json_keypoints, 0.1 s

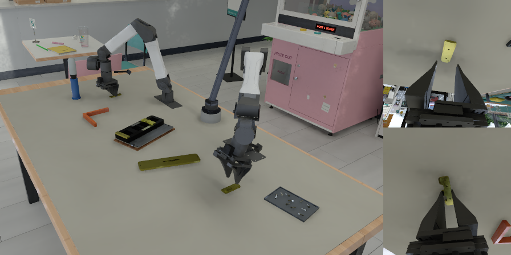R 270 -513 13, 0 0 -100, -16 99 0, 19. L 279 479 46, 41 -1 -91, -1 100 -1, 42. Camera 965 1171 723, -52 -72 -45, -82 58 3
{"right": {"points": [269.1, -513.1, 132.8, 272.8, -531.6, 12.7, 266.6, -493.4, 12.9]}, "left": {"points": [230.1, 480.1, 155.5, 278.7, 510.6, 45.5, 279.2, 448.2, 46.1]}}

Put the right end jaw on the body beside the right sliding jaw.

{"right": {"points": [269.0, -512.9, 133.0, 271.7, -526.4, 12.9, 267.0, -498.0, 13.1]}, "left": {"points": [230.1, 480.1, 155.5, 278.7, 510.4, 45.5, 279.2, 448.4, 46.1]}}
